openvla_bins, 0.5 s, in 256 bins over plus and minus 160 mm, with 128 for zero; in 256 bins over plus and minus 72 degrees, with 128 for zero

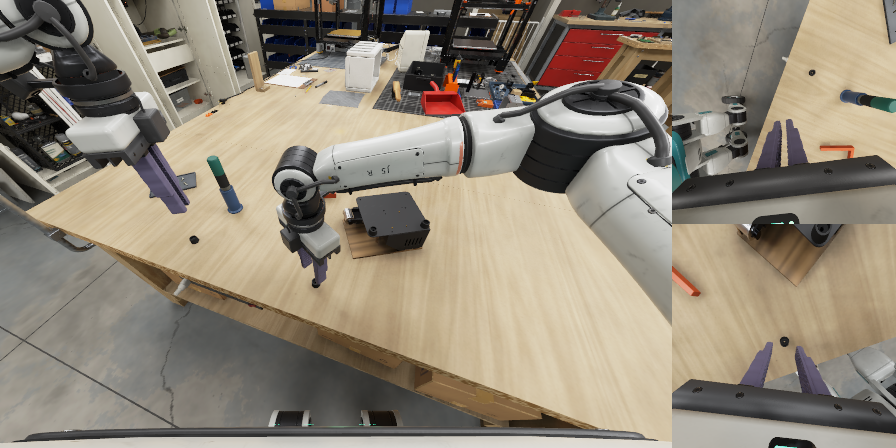R -51 103 505, 0 66 75, 65 56 -51, 42. L -290 -38 412, 0 68 74, -18 -72 66, 10. Base. Head 0 48. Camera 513, 0 -67 -74

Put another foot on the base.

127 139 141 128 128 128 84 128 128 128 128 128 128 19 128 128 128 128 128
